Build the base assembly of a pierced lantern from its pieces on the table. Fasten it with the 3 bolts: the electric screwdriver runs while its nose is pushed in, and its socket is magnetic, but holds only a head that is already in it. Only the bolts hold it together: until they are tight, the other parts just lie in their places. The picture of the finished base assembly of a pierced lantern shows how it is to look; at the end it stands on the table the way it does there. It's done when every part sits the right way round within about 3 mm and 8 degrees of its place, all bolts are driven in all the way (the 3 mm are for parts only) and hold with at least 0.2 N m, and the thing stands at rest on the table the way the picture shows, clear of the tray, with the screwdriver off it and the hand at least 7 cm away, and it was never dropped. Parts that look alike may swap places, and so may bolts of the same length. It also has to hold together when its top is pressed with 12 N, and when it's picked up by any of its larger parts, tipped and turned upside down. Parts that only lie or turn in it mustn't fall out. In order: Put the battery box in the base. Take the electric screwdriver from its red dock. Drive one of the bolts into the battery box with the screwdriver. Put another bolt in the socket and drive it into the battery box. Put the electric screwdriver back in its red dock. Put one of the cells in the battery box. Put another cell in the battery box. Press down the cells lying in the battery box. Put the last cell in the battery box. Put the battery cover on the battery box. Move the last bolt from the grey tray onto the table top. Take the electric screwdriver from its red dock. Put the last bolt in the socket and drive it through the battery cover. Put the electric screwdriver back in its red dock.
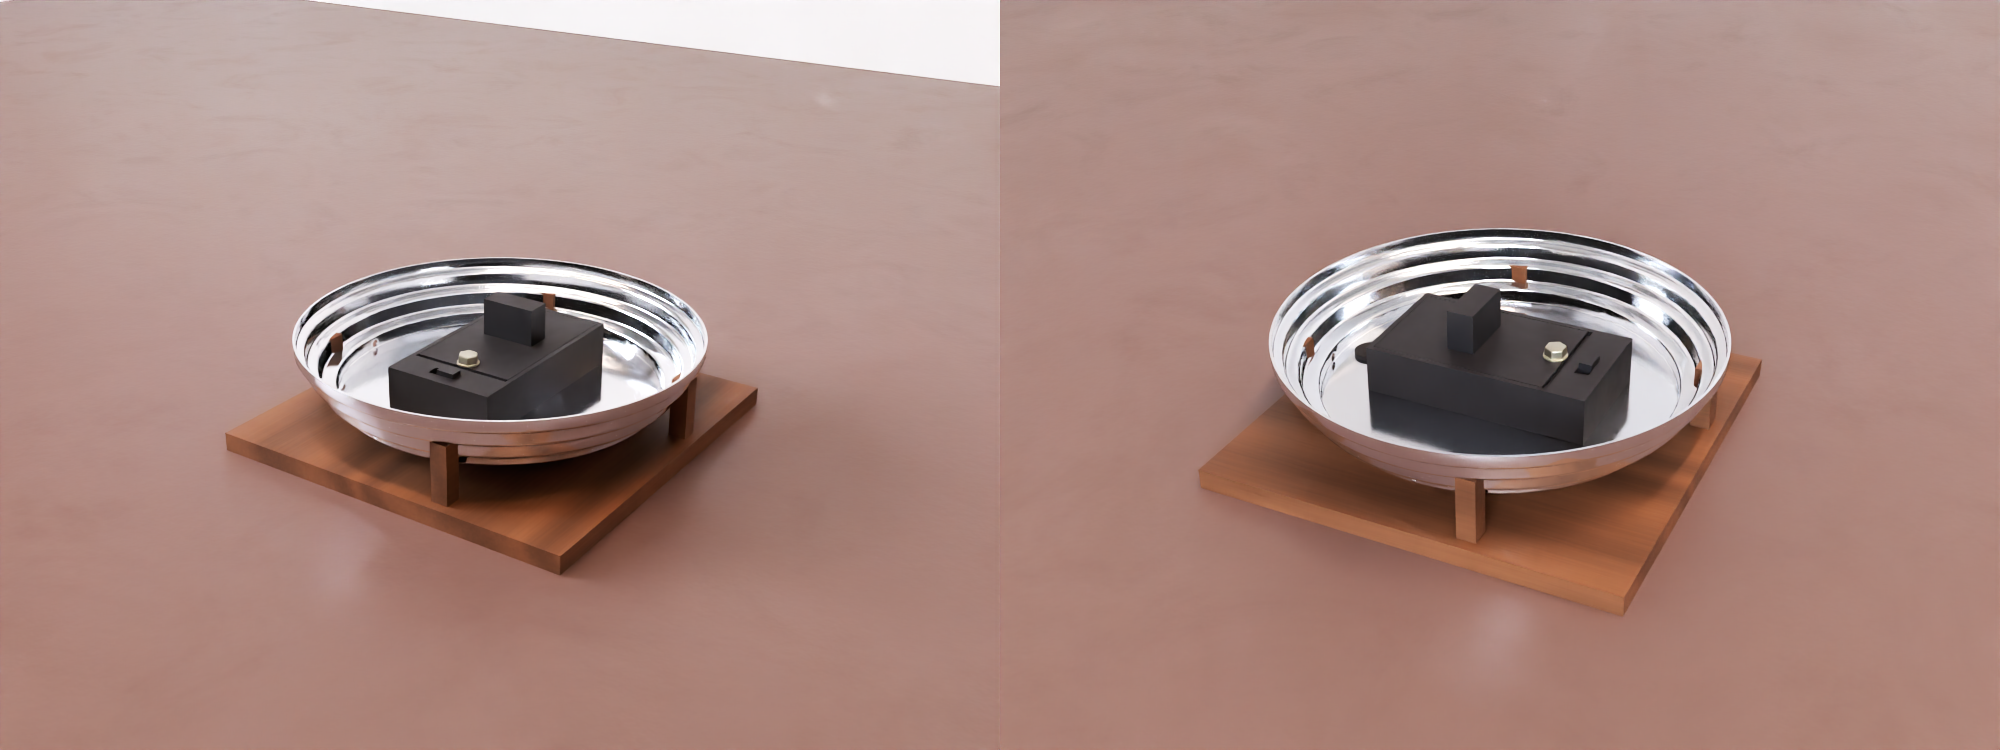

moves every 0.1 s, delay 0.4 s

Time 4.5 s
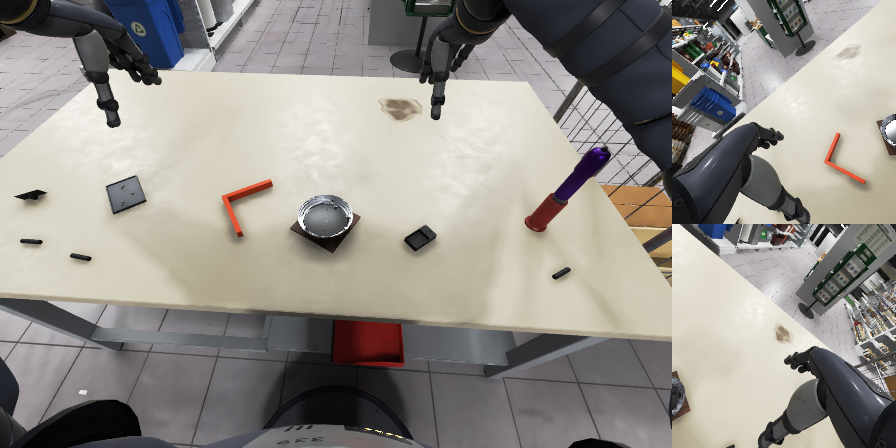C553 R542564366500600500508500600096t515488623i521606624m504606625r487607622l472604602e601550299 L425556350500600500493500400096t515512623i521394624m504394625r487393622l472396602e382566290

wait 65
R500496500 L500496500
R500488500e500488500 L500488500e500488500
R500481500e500480500 L500481500e499480499
R500477499e501477500 L500477499e499477498
R500480499e501480500 L500480499e500480499
R500485500 L500485500
Le500493499
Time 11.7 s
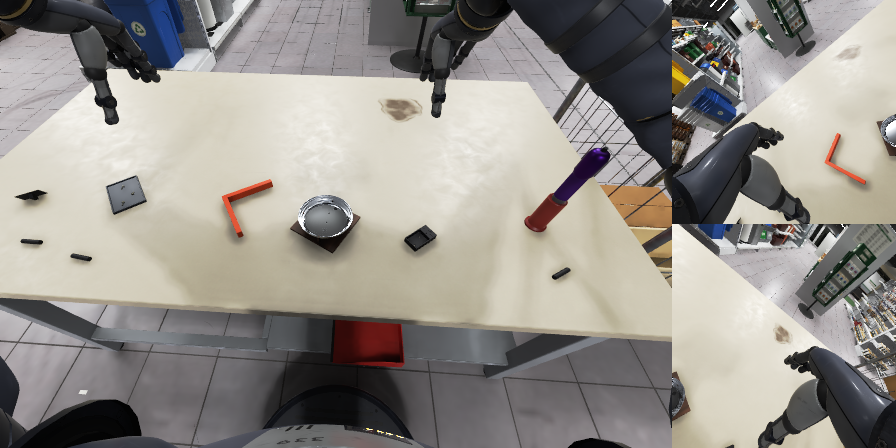C553 R542563366500600500508500600096t515488623i521606624m504606625r487607622l472604602e601549299 L425555350500600500493500400096t515512623i521394624m504394625r487393622l472396602e382565290

R500499500
hold
hold
hold
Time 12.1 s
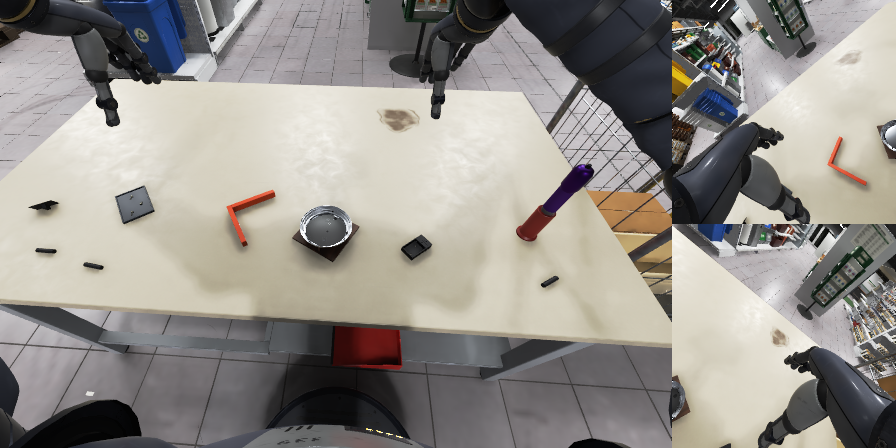C553 R542563366500600500508500600096t515488623i521606624m504606625r487607622l472604602e601549299 L425555350500600500493500400096t515512623i521394624m504394625r487393622l472396602e382565290

hold
hold
hold
hold
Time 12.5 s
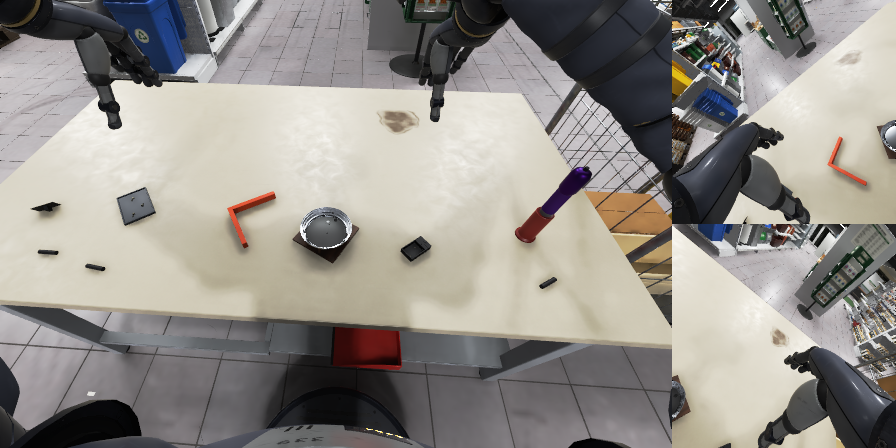C553 R542564365500600500508500600096t515488623i521606624m504606625r487607622l472604602e601550299 L425557350500600500493500400096t515512623i521394624m504394625r487393622l472396602e382566290

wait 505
B500500502
R496500501500499500500 L497500498500499500500 B500500509
R490500503500498500500 L491500494500498500500 B500500518
R482499504500497500500 L484500491500497500500 B500500528
R478499504500496500500 L481500489500496500500 B500500536
R478499504500496500500 L481500489500496500500 B500500544
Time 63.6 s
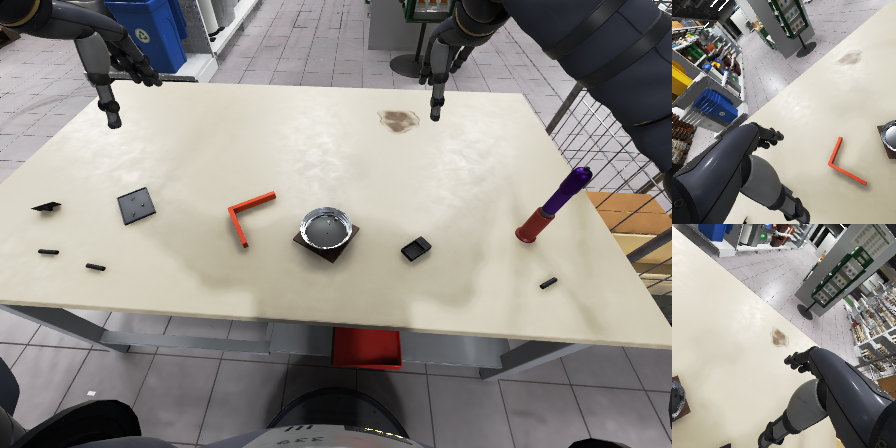C553 R542564366500600500507500600096t515488623i521606624m504606625r487607622l472604602e600550299 L425557350500600500493500400096t515512623i521394624m504394625r487393622l472396602e381566290

R480500504500496500500 L483500489500497500500 B500500551
R482500503500497500500 L485499489500497500500 B500500557
R483500502501497500500 L486499490500497500500 B500500563
R484499502501497500500 L487500491500497500500 B500500569
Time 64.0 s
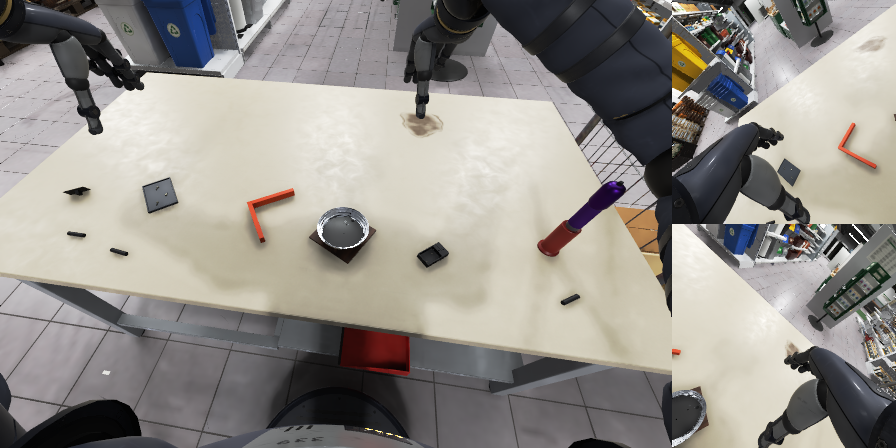C553 R534564368500600500502500600096t515488623i521606624m504606625r487607622l472604602e595549302 L418557346500600500499500400096t515512623i521394624m504394625r487393622l472396602e377566284

R486499502500497500500 L488500491500497500500 B500500574
R487499502 L490500492500497500500 B500500577
R490500501500499500500 L492499493 B500500579
R492500500501498500500 L494499495500499500500 B500500581
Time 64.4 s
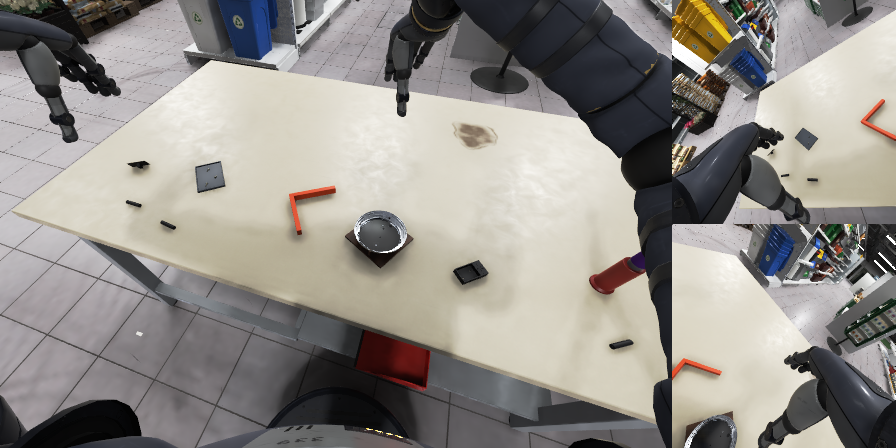C553 R527564369500600500497500600096t515488623i521606624m504606625r487607622l472604602e594549302 L412556342500600500502500400096t515512623i521394624m504394625r487393622l472396602e375566282

R495500500 L496500496500499500500 B500500582
R497499500 L498500497 B500500581
R500499500 B500500580
R502500499 L502499501 B500500577
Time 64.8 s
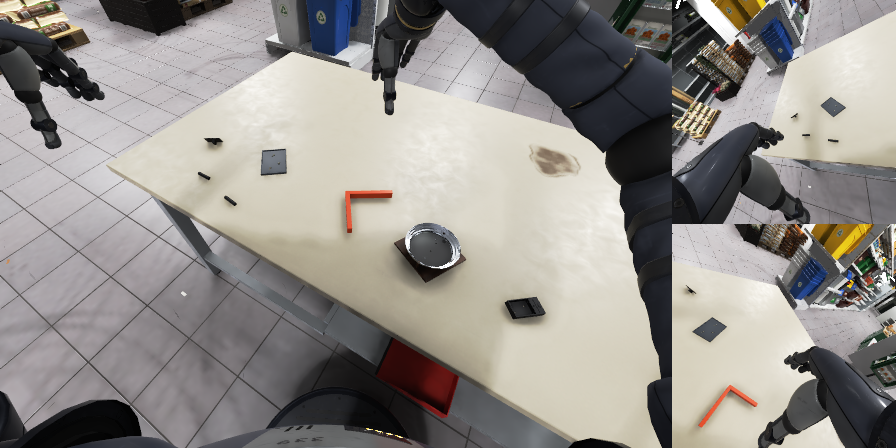C553 R522564370500600500495500600096t515488623i521606624m504606625r487607622l472604602e590548303 L408556339500600500506500400096t515512623i521394624m504394625r487393622l472396602e373565277

R505500499500501500500 L504499502 B500500574
R508500499 L506500504500501500500 B500500569
R510500498500502500500e505504498 L508500505500502500500 B500500564
R512500498500502500500 L509500506500502500500 B500500558
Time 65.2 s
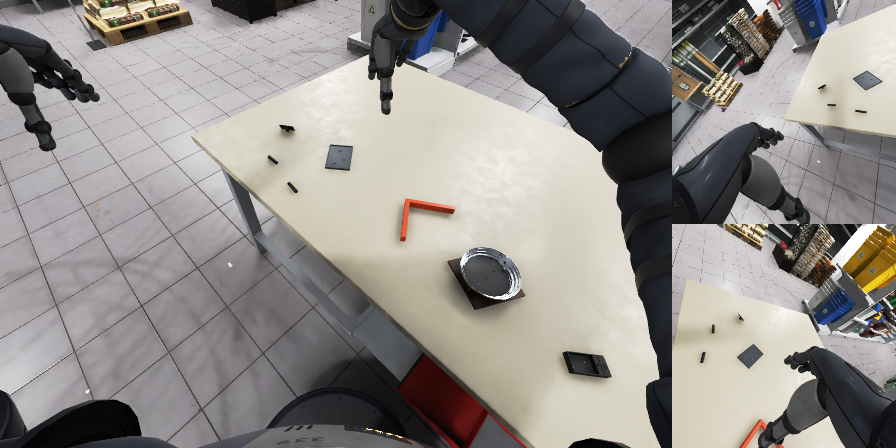C553 R521564370500600500494500600096t515488623i521606624m504606625r487607622l472604602e589548304 L407557338500600500507500400096t515512623i521394624m504394625r487393622l472396602e372564276

R513500498500502500500 L511499508500503500500 B500500552
R515499497500503500500 L513499509500503500500 B500500544
R518500496500503500500 L515500509500503500500 B500500536
R520500496500503500500 L516499510500503500500 B500500527
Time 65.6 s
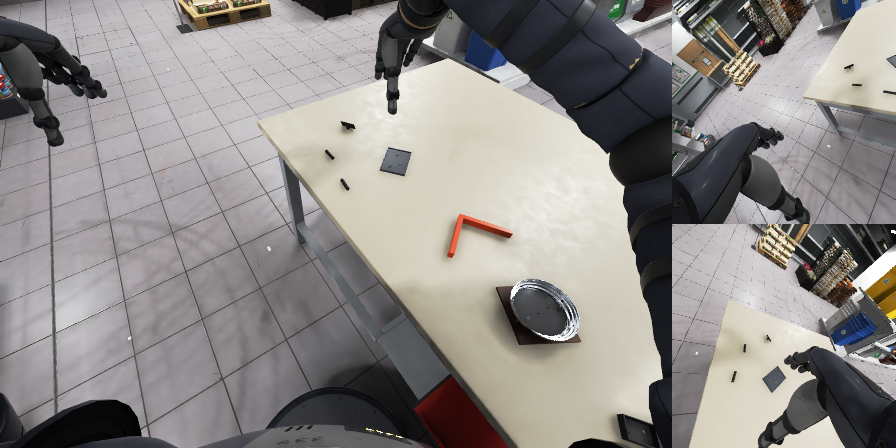C553 R524563370500600500496500600096t515488623i521606624m504606625r487607622l472604602e590547304 L410556340500600500505500400096t515512623i521394624m504394625r487393622l472396602e373564278

R521500496500504500500 L517500510500504501500 B500500519
R521500496500504500500 L519500511500504501500 B500500510
R521500495499504500500 L519500511500504500500 B504500503
R519500495499504500500 L516500509500503500500 B516500500
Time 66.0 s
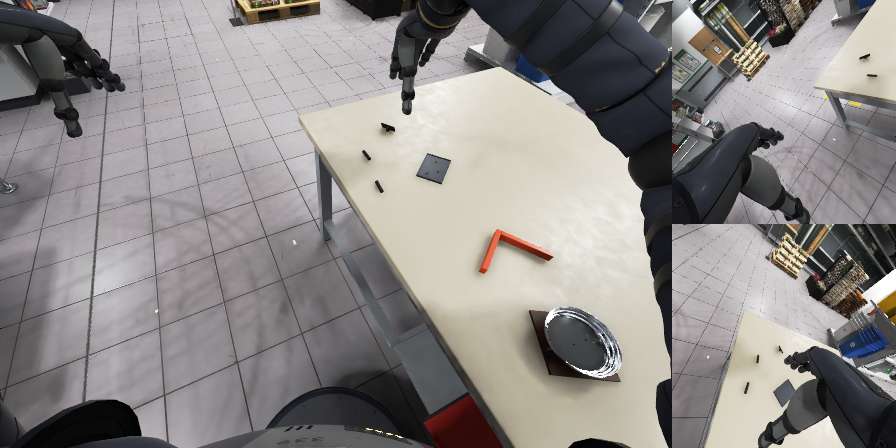C553 R532563368500600500501500600096t515488623i521606624m504606625r487607622l472604602e594548303 L416555345501600500500500400096t515512623i521394624m504394625r487393622l472396602e377565283

R513501498 L511501508500502500500 B531500499
R507503504500501500500 L507502509 B544500499
B551500499
L500502503 B553500500
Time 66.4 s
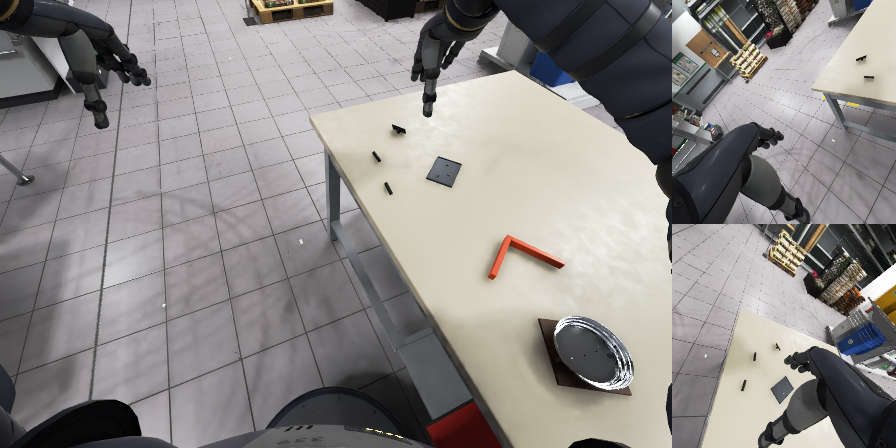C553 R541563366500600500507500600096t515488623i521606624m504606625r487607622l472604602e600549301 L424555349500600500494500400096t515512623i521394624m504394625r487393622l472396602e381566291

B547500500
B536500500
B521500500
B508500498
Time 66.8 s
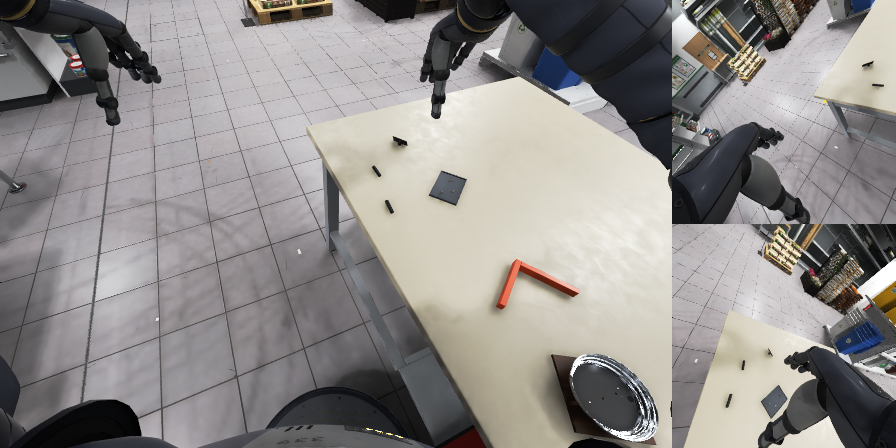C553 R542564365500600500508500600096t515488623i521606624m504606625r487607622l472604602e601549298 L425556350500600500493500400096t515512623i521394624m504394625r487393622l472396602e382566290

R503497494 L502497497501501500500 B500500493
R509498494500502500500 L508498501501502500500 B499500484
R516500495500503500500 L515500507500503500500 B500500474
R521502497500504501500 L520501511499504500500 B500500465
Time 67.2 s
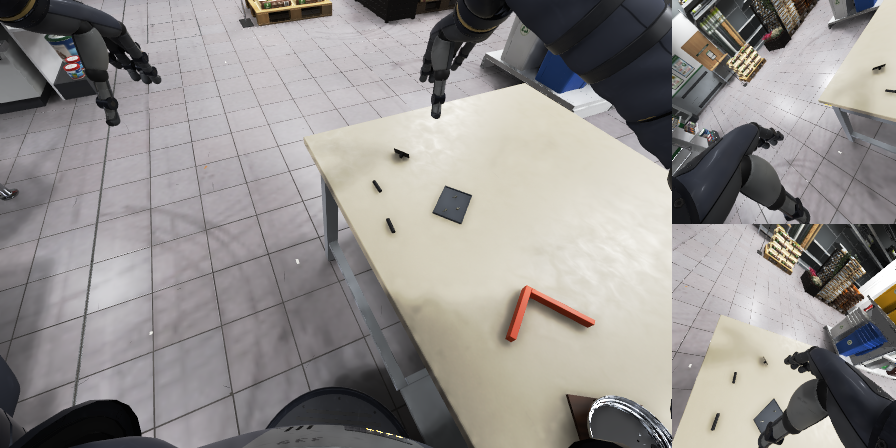C553 R542564365500600500508500600096t515488623i521606624m504606625r487607622l472604602e601548297 L425556350500600499493499400096t515512623i521394624m504394625r487393622l472396602e382566289

R523502495500504501500 L521500511500504500500 B500500457
R521499492500504500500 L519499508501504500500 B500500450
R518498491500504500500 L517499506500504500500 B500500443
R516499493500503500500 L516499506500503500500 B500500437
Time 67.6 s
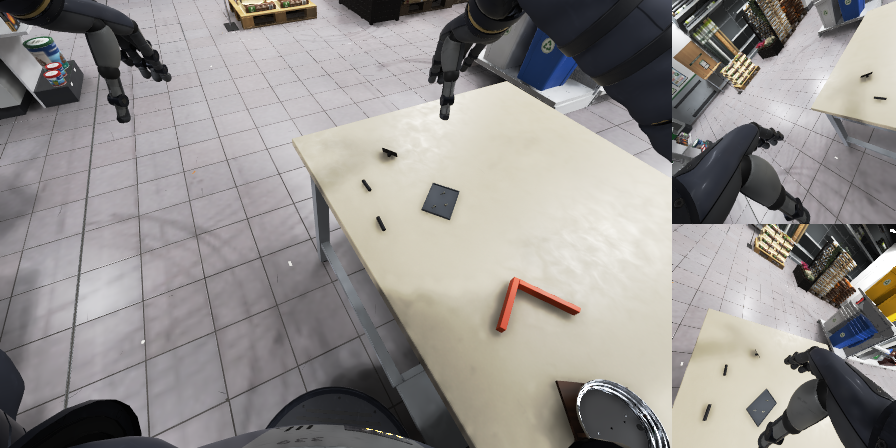C553 R548563364500600500512500599096t515488623i521606624m504606625r487607622l472604602e605549296 L431556353500600500489500401096t515512623i521394624m504394625r487393622l472396602e386566294

R516501495500503500500 L515499507500503500500 B500500431
R514501495 L514500506500503500500 B500500427
R512500494499502500500 L512500504501502500500 B500500423
R510499494500502500500 L510499502501502500500 B500500421
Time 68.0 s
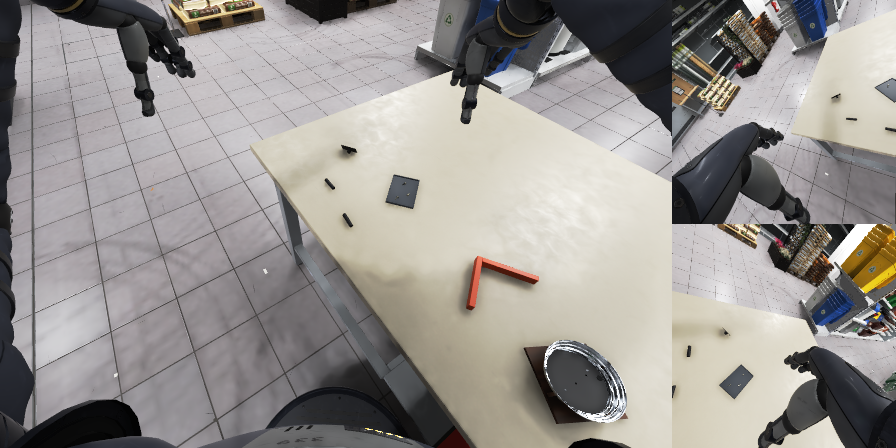C553 R556563361500600501517500599096t515488623i521606624m504606625r487607622l472604602e611550292 L438555356500600500483500401096t515512623i521394624m504394625r487393622l472396602e391565299

R508499496500502500500 L507499502 B500500419
R505499497 L505500501 B500500419
L503500501 B500500419
B500500420
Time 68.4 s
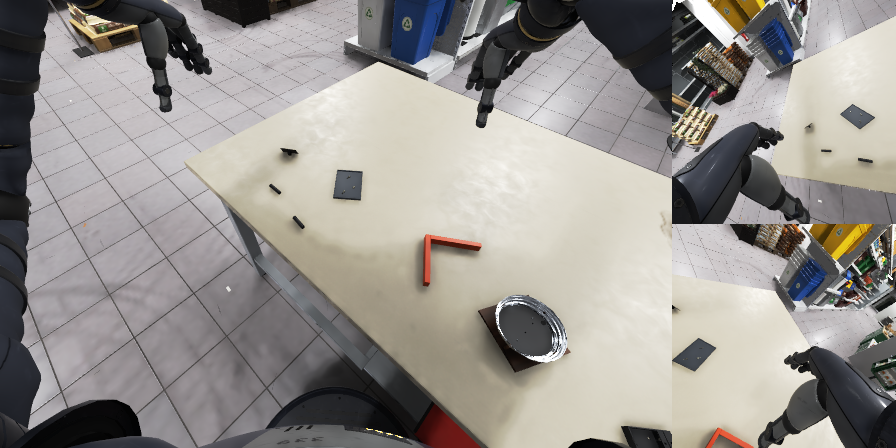C553 R561563359500600500520500598096t515488623i521606624m504606625r487607622l472604602e614550289 L443555358500600500480500402096t515512623i521394624m504394625r487393622l472396602e394565302

R499500500 L498500499 B500500423
R496500501 L495500497 B500500427
R493500503500499500500 L492500496500499500500 B500500432
R490499504500498499500 L490500496500498500500 B500500437
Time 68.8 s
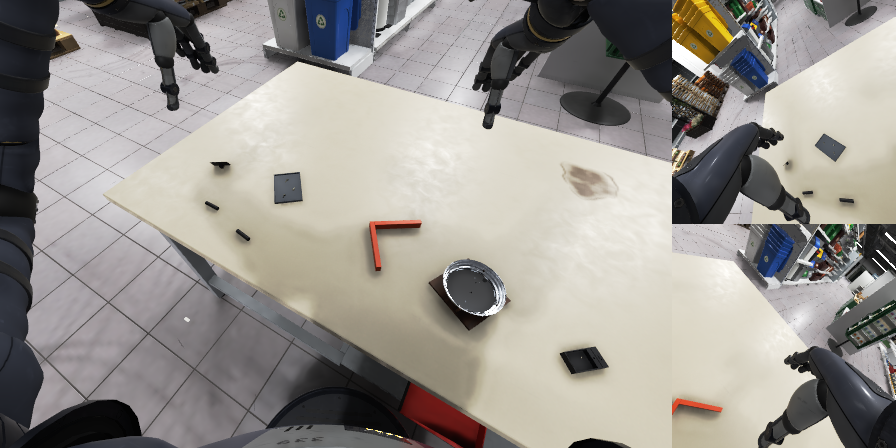C553 R563563358500600500521500598096t515488623i521606624m504606625r487607622l472604602e615550288 L445555359500600500479500402096t515512623i521394624m504394625r487393622l472396602e395565303

R488499504500497499500 L489500496500498500500 B500500443
R487500504500497500500 L488500495500498500500 B500500450
R485500505500497500500 L486499493500497500500 B500500458
R483500506500497500500e488503510 L484500492500496500500 B500500466
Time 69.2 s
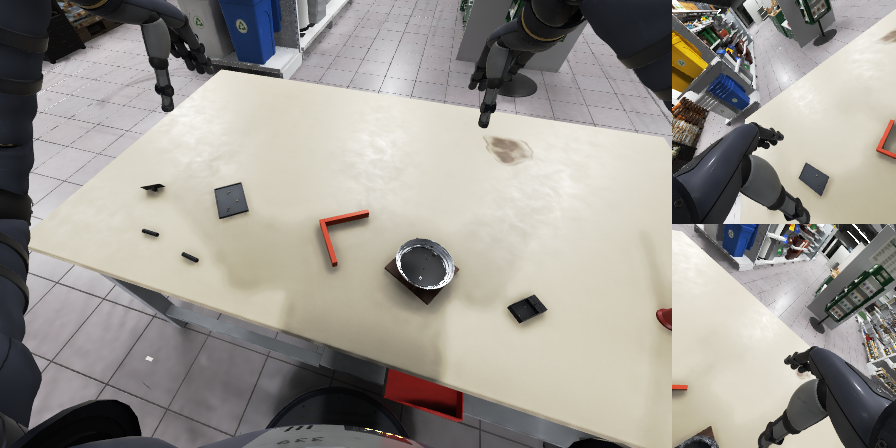C553 R560563359500600500520500598096t515488623i521606624m504606625r487607622l472604602e613550290 L442555358500600500481500402096t515512623i521394624m504394625r487393622l472396602e393565301

R481500507501497500500 L481500492500496500500e487499487 B500500475
R480500507500497500500 L481500492500497500500 B500500484
R479499506500496500500 L481499490500496500500 B500500492
R480501505500496500500e486503510 L481501490500496500500
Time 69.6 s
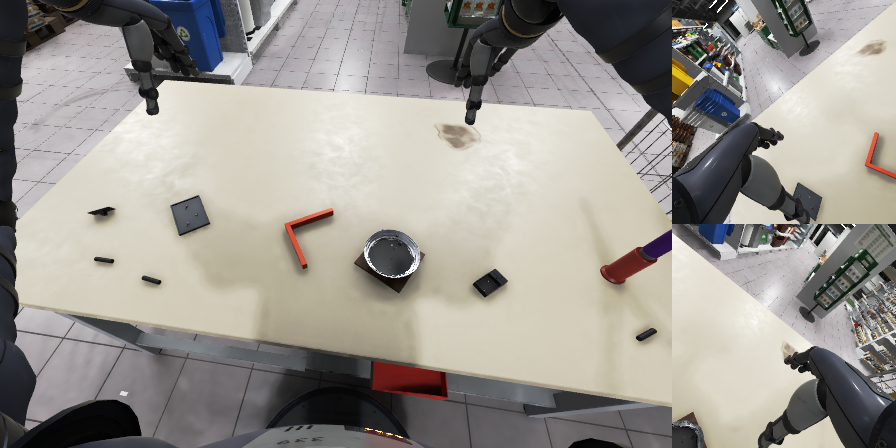C553 R554563362500600500515500599096t515488623i521606624m504606625r487607622l472604602e608549293 L436555355500600500485500401096t515512623i521394624m504394625r487393622l472396602e389565298

R483500505500497500500 L484500492500497500500
R488500503500498500500 L490500495
R494499502 L495499497500499500500
hold
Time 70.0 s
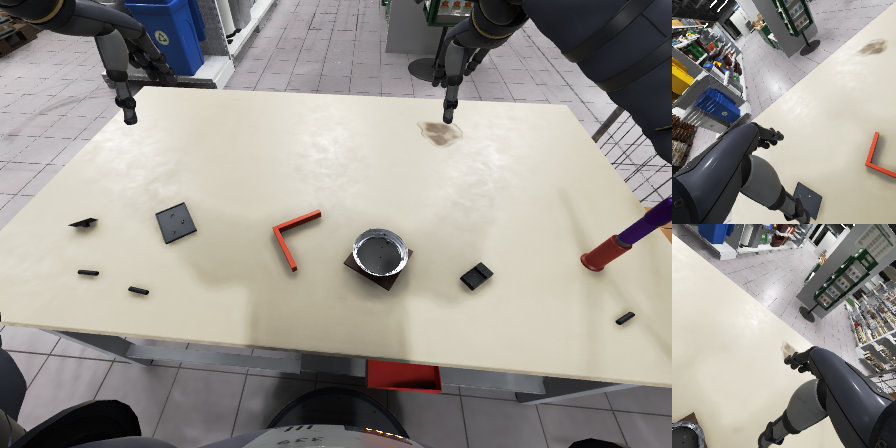C553 R546564365500600500510500600096t515488623i521606624m504606625r487607622l472604602e603550298 L428556351500600500491500400096t515512623i521394624m504394625r487393622l472396602e384566292

hold
hold
R500500500500499500500
hold
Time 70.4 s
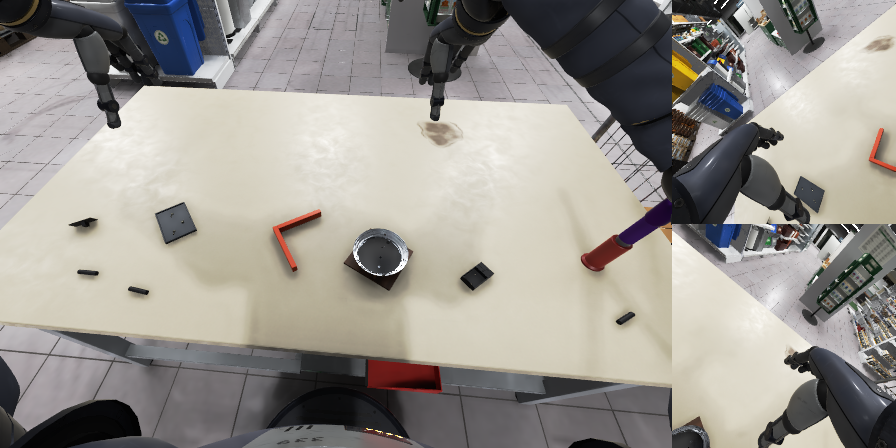C553 R542564366500600500508500600096t515488623i521606624m504606625r487607622l472604602e601550299 L425556350500600500493500400096t515512623i521394624m504394625r487393622l472396602e382566290

R500500500500500500500
hold
hold
hold
hold
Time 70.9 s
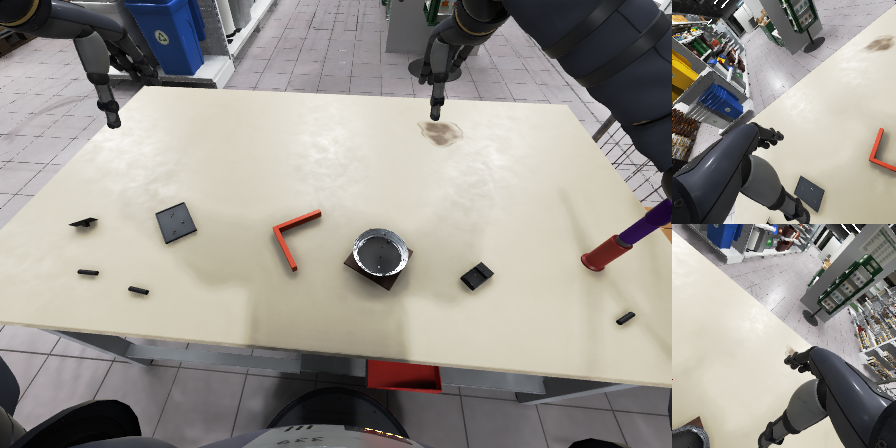C553 R542564366500600500507500600096t515488623i521606624m504606625r487607622l472604602e601550299 L425556350500600500493500400096t515512623i521394624m504394625r487393622l472396602e382566290

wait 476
Ri501500500r500489501l500498501
Ri502500500m501500500r500458494l502476507
Rm502500500r502436467l506446496
Ri502500500r503448447l507438468
Rr502475456l504462454
Rl502488462
Rl500500484
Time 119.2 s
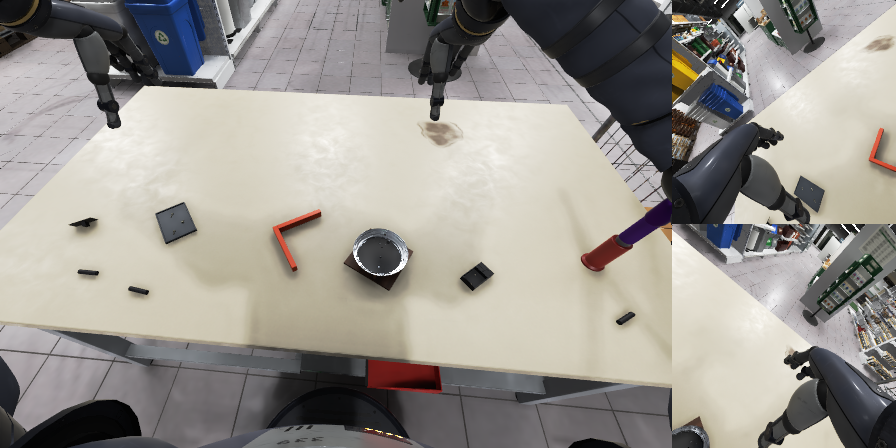C553 R542564366500600500507500600096t515488623i523605624m505606625r488564614l474578609e601550299 L425556350500600500493500400096t515512623i521394624m504394625r487393622l472396602e382566290

Rr500501495l501500495
hold
hold
Rl500500499
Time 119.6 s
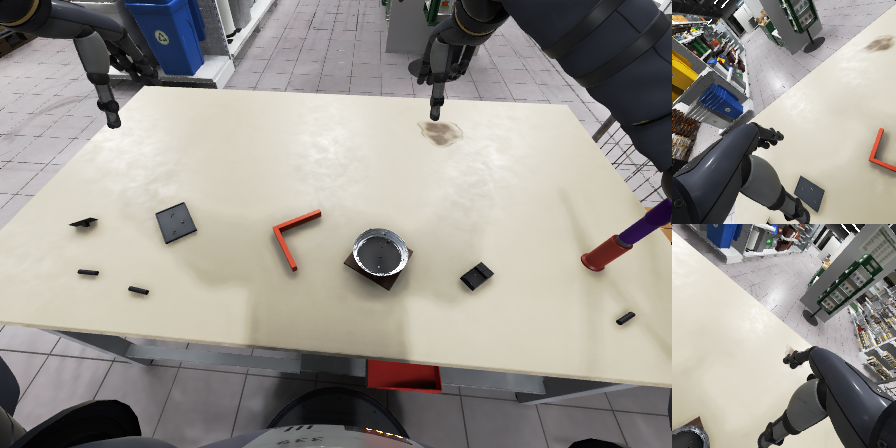C553 R542564366500600500507500600096t515488623i524605624m506606625r490539571l479539562e601550299 L425556350500600500493500400096t515512623i521394624m504394625r487393622l472396602e382566290

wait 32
R501499499500500502500t500505501i500495501m500495500
R502498499500501505500
R503497499500501509500t500508501i500493501m500488500
R505496498499501514500t500507500i500495500m500490500
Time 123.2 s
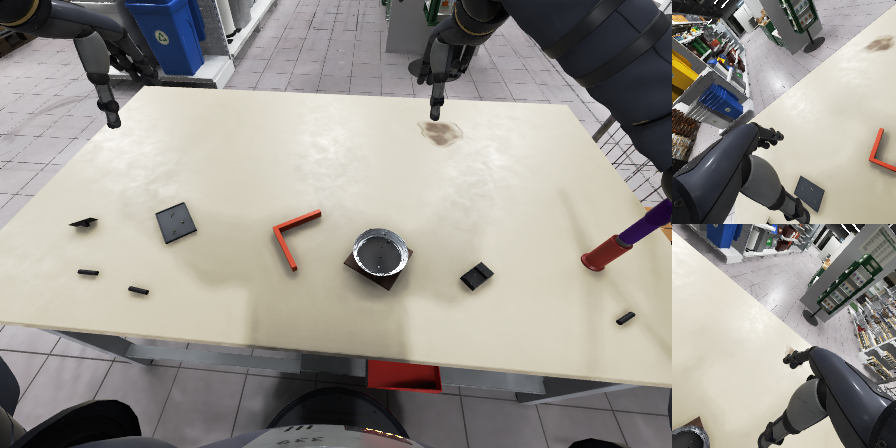C553 R542564366500600500507500600096t515488623i524605624m506606625r490540566l479539560e601550299 L425556350500600500493500400096t515512623i521394624m504394625r487393622l472396602e382566290

R507496496498503520500t500513500i500488500m500490500
R510497494497504525500t500512500i500489500m500489500
R512499492496505528500t500507500i500489500m500495500
R514501491495506530500t500506500i500496500m500495500
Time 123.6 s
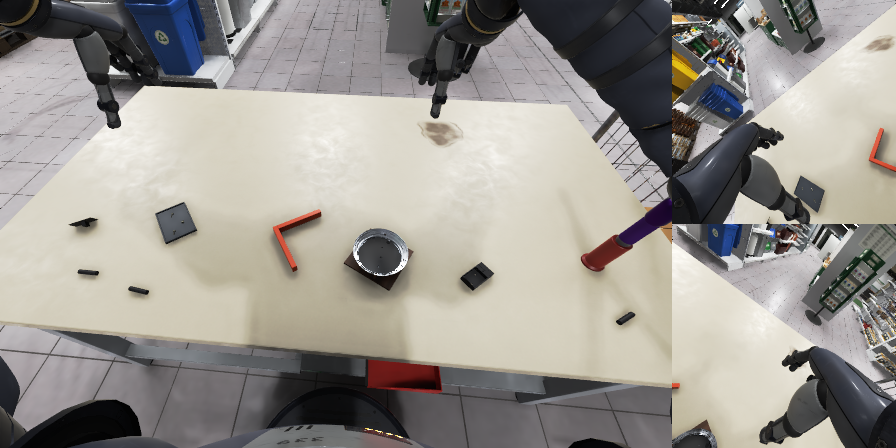C553 R543563365487599499509502600085t515496624i524597626m506595625r490540566l479539560e604552297 L425556350500600500493500400096t515512623i521394624m504394625r487393622l472396602e382566290

R515505489494507531500t500501500i500501500m501500500
R515508488493507531500t500509500i500498500m500495500r500500499l500500499
R516510487491508530500t501519499i499492500m500491499r500500497l501500498
R516512487489509529500t501527496i499486499m500486498l501500497
